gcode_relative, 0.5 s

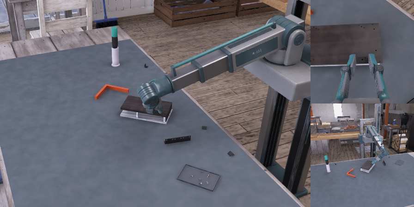R 613 -132 69, -42 -50 -75, -76 65 -1, 30. Base. Camera 1319 1272 1097, -38 -76 -54, -90 44 2

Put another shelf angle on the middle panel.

G91 G1 X5.3 Y5.4 Z8.5 A0.0 B0.0 C0.0 S34.4
